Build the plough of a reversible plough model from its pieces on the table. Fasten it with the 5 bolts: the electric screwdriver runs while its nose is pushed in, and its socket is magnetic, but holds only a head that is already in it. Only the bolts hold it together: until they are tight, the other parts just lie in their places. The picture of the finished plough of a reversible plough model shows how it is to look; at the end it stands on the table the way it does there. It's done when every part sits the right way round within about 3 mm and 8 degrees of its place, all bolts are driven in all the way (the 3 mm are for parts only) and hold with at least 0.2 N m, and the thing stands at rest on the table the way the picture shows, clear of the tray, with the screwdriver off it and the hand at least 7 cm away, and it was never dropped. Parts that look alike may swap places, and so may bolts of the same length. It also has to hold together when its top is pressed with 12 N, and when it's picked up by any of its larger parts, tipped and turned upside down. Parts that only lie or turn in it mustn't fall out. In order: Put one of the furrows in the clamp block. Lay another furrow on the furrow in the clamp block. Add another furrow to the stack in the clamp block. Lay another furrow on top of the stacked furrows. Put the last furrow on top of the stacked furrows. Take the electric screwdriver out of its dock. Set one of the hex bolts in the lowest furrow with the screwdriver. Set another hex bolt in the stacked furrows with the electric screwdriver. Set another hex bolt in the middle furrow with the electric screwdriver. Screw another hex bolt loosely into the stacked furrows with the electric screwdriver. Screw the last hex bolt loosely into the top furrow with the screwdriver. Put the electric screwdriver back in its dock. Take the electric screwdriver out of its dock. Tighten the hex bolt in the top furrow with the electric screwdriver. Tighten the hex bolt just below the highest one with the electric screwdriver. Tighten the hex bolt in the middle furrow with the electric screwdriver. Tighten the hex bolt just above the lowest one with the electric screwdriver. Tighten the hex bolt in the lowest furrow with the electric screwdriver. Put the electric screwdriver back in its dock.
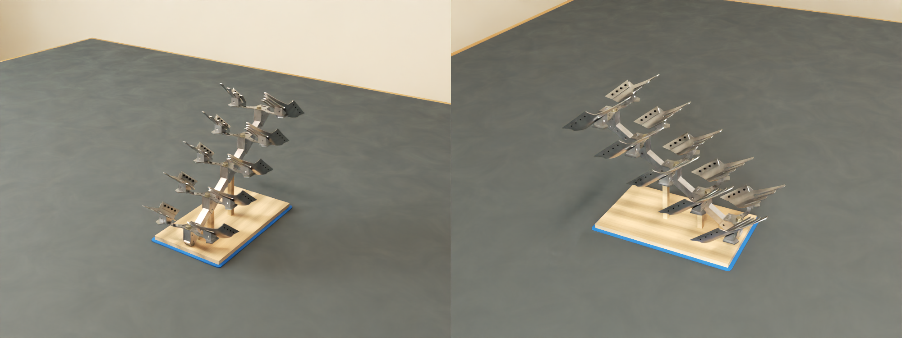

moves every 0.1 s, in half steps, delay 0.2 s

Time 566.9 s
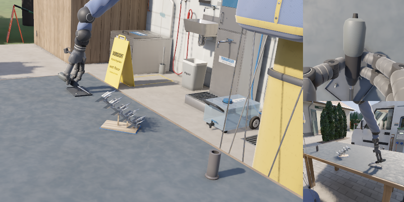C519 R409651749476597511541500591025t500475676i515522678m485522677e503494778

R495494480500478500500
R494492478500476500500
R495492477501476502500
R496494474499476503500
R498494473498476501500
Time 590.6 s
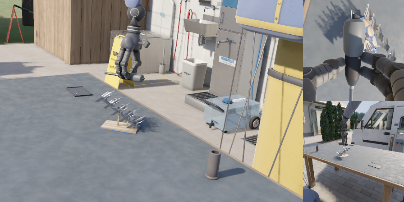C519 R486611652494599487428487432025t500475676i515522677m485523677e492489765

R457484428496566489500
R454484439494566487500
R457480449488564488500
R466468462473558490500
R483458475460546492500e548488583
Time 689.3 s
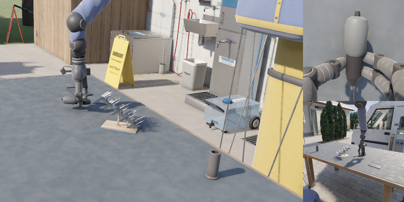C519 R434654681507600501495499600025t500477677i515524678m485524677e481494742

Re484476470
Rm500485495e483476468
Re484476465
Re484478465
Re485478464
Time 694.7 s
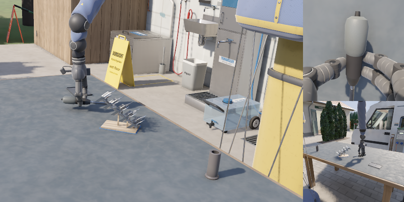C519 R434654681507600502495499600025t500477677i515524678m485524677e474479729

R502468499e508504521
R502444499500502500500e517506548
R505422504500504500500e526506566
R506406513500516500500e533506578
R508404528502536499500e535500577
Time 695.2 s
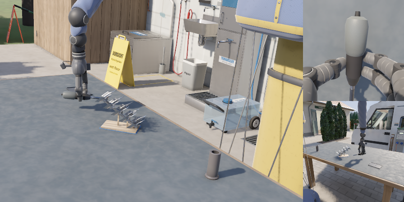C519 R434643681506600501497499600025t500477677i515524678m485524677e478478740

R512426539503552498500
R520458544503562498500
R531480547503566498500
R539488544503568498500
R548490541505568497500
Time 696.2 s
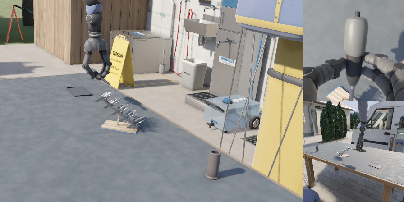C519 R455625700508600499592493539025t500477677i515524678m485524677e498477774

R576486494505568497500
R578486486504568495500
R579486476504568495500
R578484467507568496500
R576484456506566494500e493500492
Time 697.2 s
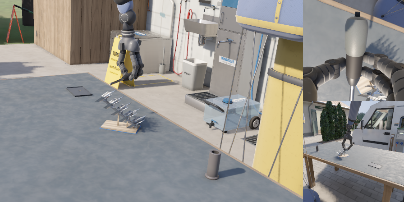C519 R492620683510599496566490426025t500477677i515524678m485524677e501479777

R540484415506566494500
R531482411506568494500
R522482412506568494500
R515486412506566494500
R503480412504566488500
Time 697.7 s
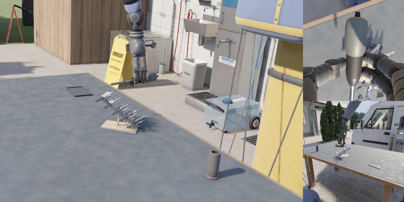C519 R501616657512599495501495400025t500477677i515524678m485524677e488483760

R491470412502562480500e472496447
R478456429495550465500e488480477
R469444453486532450500
R464438480477518442500
R460440496471506440500
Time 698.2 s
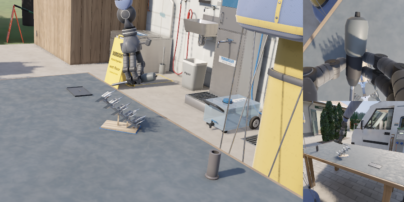C519 R498608639533593485458500409025t500477677i515524678m485524677e482482750

R456446505469500441500e500508500
R452454506468500440500
R449462505469500441500
R453472507472500447500
R459482509476500452500t500520492e459518394
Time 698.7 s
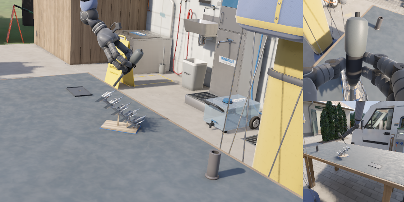C519 R485593638578550462455501411025t500477676i515524678m485524677e481485747

R467496508481500460500
R477510505485500472500
R483518503487500478500
R484522505489500481500e468488363
R487536506493500485500e482506396
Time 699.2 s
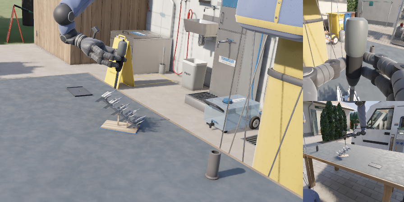C519 R477593640588519456455501411025t500477676i515524678m485524677e472488719

R492548507494498490500e494528436
R500544507
R503528505e504528491
R505512501501502502500
hold
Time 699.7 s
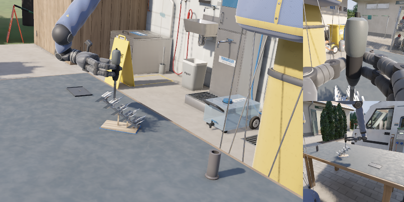C519 R474604640589510456456500410025t500477676i515524678m485524677e470492706

hold
hold
hold
hold
hold
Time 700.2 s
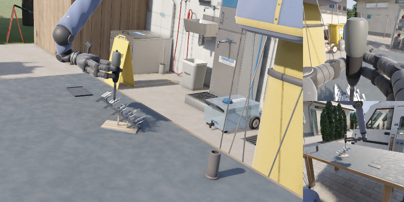C519 R475605640589510455455501411025t500477676i515524678m485524677e470493707

hold
hold
R504500500
hold
hold
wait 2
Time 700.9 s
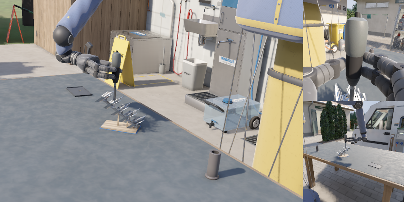C519 R475605641589510455455501411025t500477676i515524678m485524677e470494707

hold
hold
hold
hold
hold
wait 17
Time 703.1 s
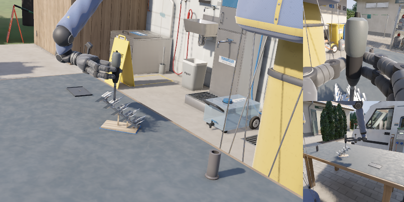C519 R475605641589510455455501411025t500477676i515524678m485524677e470494707

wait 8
Rm500484495
hold
hold
hold
hold
hold
hold
hold
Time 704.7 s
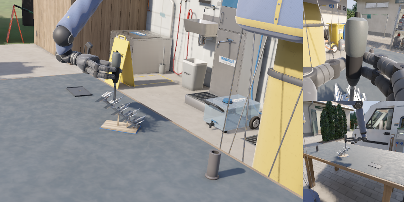C519 R475605641589510455455501411025t500477676i515524678m485524677e470494707

hold
hold
hold
hold
hold
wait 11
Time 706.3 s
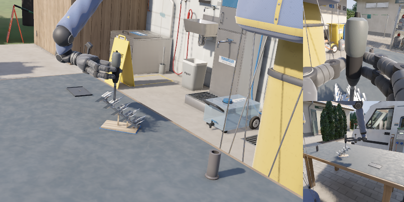C519 R475605641589510455455501411025t500477676i515524678m485524677e470494707

hold
hold
hold
hold
hold
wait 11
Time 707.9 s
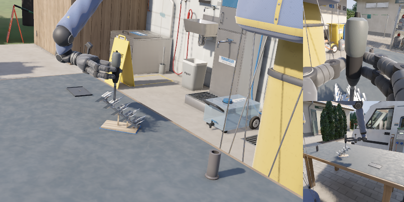C519 R475605641589510455455501411025t500477676i515524678m485524677e470494707

hold
hold
hold
hold
hold
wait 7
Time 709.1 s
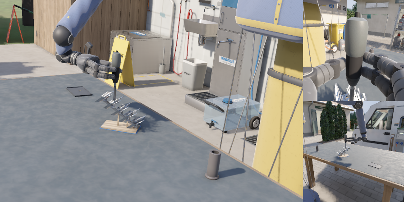C519 R475605641589510455455501411025t500477676i515524678m485524677e470494707

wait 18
Rm500484494
hold
hold
hold
hold
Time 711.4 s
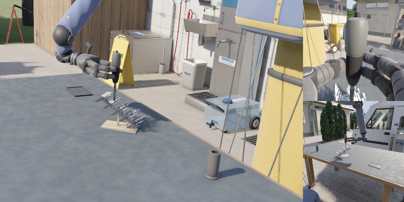C519 R475605641589510455455501411025t500477676i515524678m485524677e470494707

hold
hold
hold
hold
hold
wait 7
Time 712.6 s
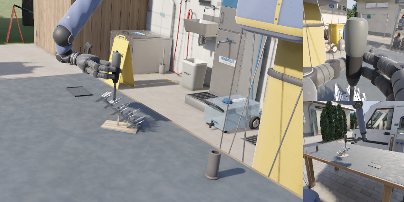C519 R475605641589510455455501411025t500477676i515524678m485524677e470494707

hold
hold
Ri500483494
hold
hold
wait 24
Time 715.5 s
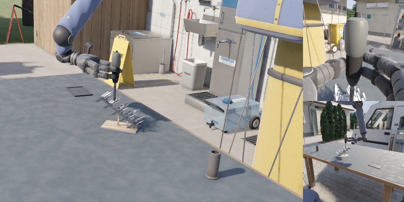C519 R475605641589510455455501411025t500477676i515524678m485524677e470494707

hold
hold
hold
hold
hold
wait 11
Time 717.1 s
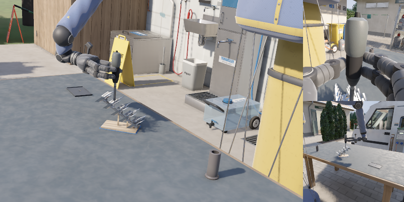C519 R475605641589510455455501411025t500477676i515524678m485524677e470494707

hold
hold
hold
hold
hold
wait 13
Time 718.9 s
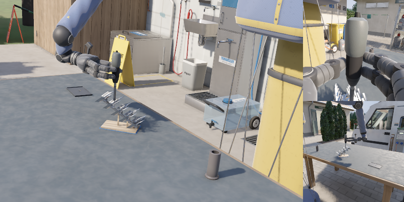C519 R475605641589510455455501411025t500477676i515524678m485524677e470494707

hold
hold
hold
hold
hold
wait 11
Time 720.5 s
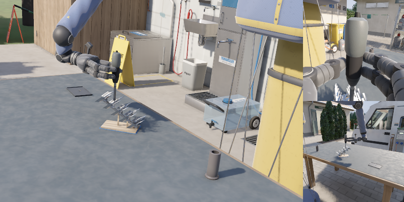C519 R475605641589510455455501411025t500477676i515524678m485524677e470494707

hold
hold
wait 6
R503498501
R503500501
R502502499
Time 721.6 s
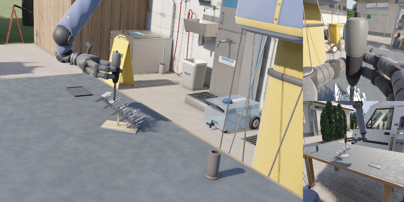C519 R475605641589510455455501411025t500477676i515524678m485524677e470494707

R502502499
R503502501
R504502500498500501500
hold
R505498497
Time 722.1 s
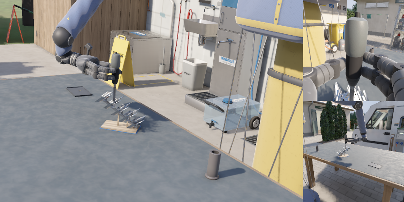C519 R474607641589510455455500411025t500477676i515524678m485524677e470495706

R505500497
hold
R504498500
R504500500
hold
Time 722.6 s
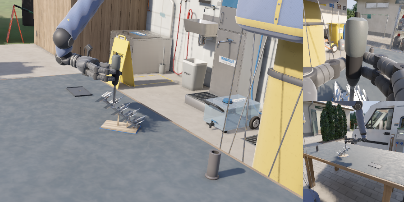C519 R474608641589510455455500411025t500477676i515524678m485524677e470496706

R504502500
R506504499
R506506499
R507504500
hold
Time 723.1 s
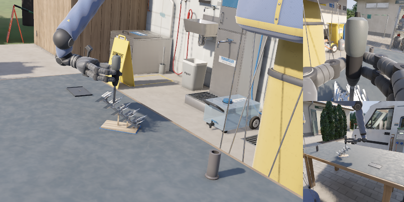C519 R475609641589510455455500411025t500477676i515524678m485524677e471497705

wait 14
Rm500485495
hold
hold
hold
hold
hold
hold
hold
hold
hold
hold
hold
hold
R503500501
R503502501
R503502501
R503504501
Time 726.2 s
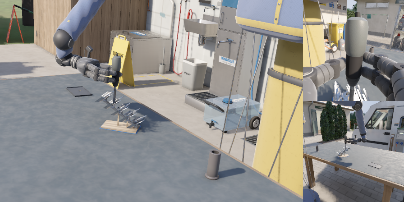C519 R475609641589510455455500411025t500477676i515524678m485524677e471497705

hold
hold
hold
hold
hold
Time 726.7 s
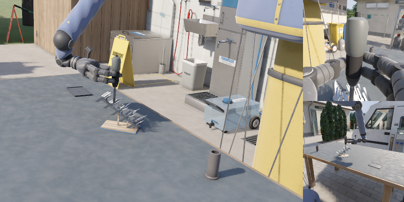C519 R475610641589510455455500411025t500477676i515524678m485524677e471497705

hold
hold
hold
hold
R503496501
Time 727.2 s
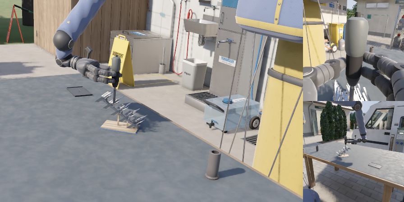C519 R475610641589510455455500411025t500477676i515524678m485524677e471497705

hold
hold
R504498500
hold
hold
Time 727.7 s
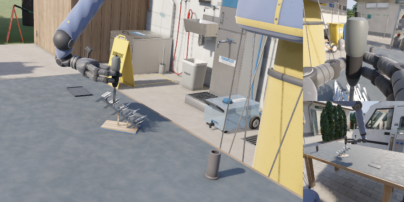C519 R475610641589510455455500411025t500477676i515524678m485524677e471497705

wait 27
R506498499502500503500
R518498499503500512500
R528498497505500523500
R536496497506500529500
R537496496507500531500
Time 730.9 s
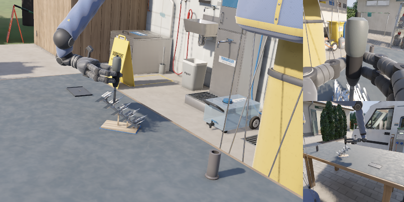C519 R477610640588516455455498411025t500477676i515524678m485524677e472496714

R535500495507502531500
R534502494506502529500
R529502494505502527500
R524502493505500523500
R514500496503500512500
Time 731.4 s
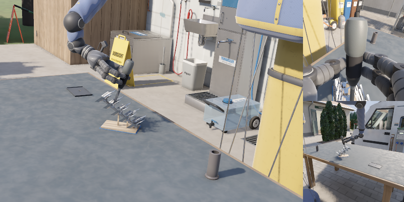C519 R486611639579544457457491410025t500477676i515524678m485524677e479494739

hold
R503494501
R504490500
R506486499
R511480498
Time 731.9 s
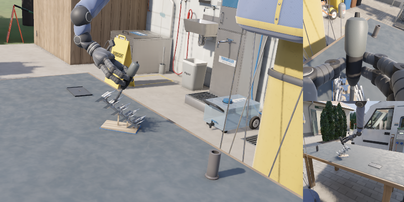C519 R487611638577549458457489410025t500477676i515524678m485524677e481493743

R512474497
R512472497
R511480498
hold
hold
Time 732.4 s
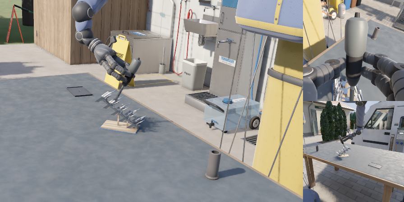C519 R490606638576549458457489410025t500477676i515524678m485524677e482491746

hold
hold
hold
hold
hold
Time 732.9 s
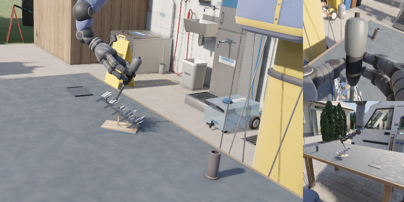C519 R490606638577549458457489410025t500477676i515524678m485524677e482491746

hold
hold
hold
hold
hold
hold
hold
hold
hold
hold
hold
hold
hold
hold
hold
hold
hold
hold
hold
hold
hold
hold
hold
hold
hold
Ri500482494
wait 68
R503492501
R503478501
R503460501502500503500
R508438505504500511500
R513436511511500522500
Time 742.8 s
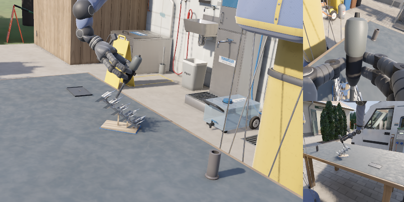C519 R490601638575551459458490410025t500477676i515524678m485524677e482489748

R520464521521500539500e519452547
R521500527529500552500
R517526532532500558500
R511542538532498560500
R504550549529492560500
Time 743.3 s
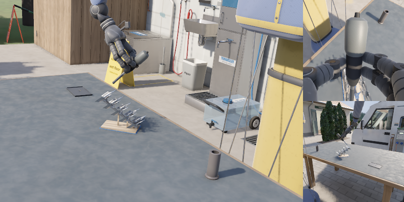C519 R493600646546585475461493408025t500477676i515524678m485524677e488479760

R499550568525484557500e506496510
R491542594516466549500
R483530615508450537500
R479520625503442524500
R474512623500438516500
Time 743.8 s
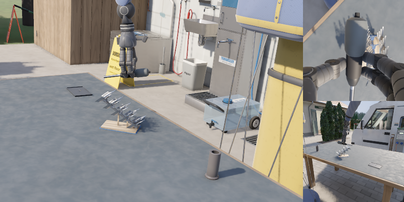C519 R489612667509599494487495401025t500477676i515524678m485524677e494478769

R463508620500436512500
R455506616499438510500
R449506613501438509500
R440506613501436509500
R431504607502436511500
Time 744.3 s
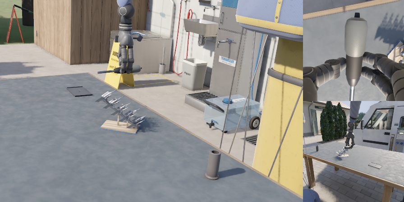C519 R478615700501600495546496411025t500477676i515524678m485524677e513475790

R427502603503438510500
R421498597503436510500e531502524
R414494589504434511500
R408492584506434510500
R406490576506434510500
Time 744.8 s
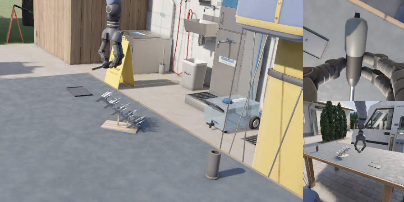C519 R457617728496600496589502454025t500477676i515524678m485524677e524474799

R404488565507434512500
R402486559509436511500
R402484547509436511500
R403484540509434511500e463500469
R405480529512434512500
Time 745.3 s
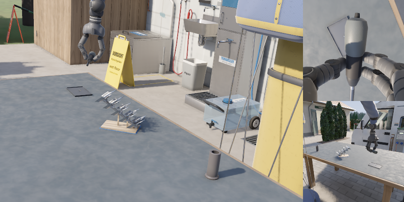C519 R429615747490599497598510515025t500477676i515524678m485524677e520475797

R406478519512434512500
R414480512513434511500e453502456
R421478508513436511500
R423474500513432511500
R434480495515434510500
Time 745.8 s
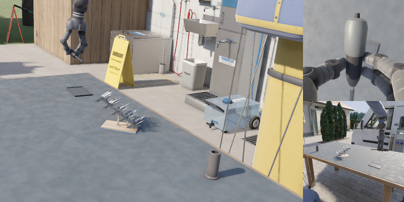C519 R404611753483599498570513570025t500477676i515524678m485524677e510474788

R442484489518436510500e460498457
R449488484518436510500
R459514483515442510500
R473550486514448508500
R485578490510464505500
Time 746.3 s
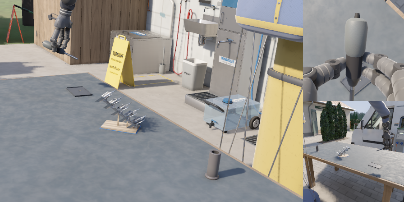C519 R387613751476597500511503599025t500477676i515524678m485524677e501474778

R497594495505484504500
R503596498501496502500e464548445
R506592499
R508580498
R508566498
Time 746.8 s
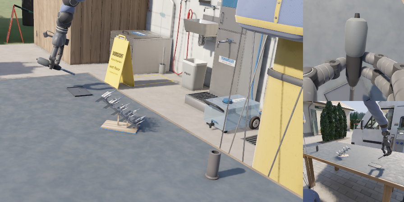C519 R384636750475597500499499600025t500477676i515524678m485524677e492484766

R508546498
R508532498
R506516499
hold
hold
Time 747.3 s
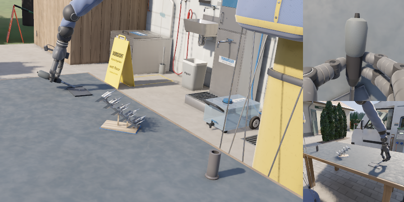C519 R385650749475597500499500600025t500477676i515524678m485524677e490492760

hold
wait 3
R504494500501500502500
hold
R503488501
hold
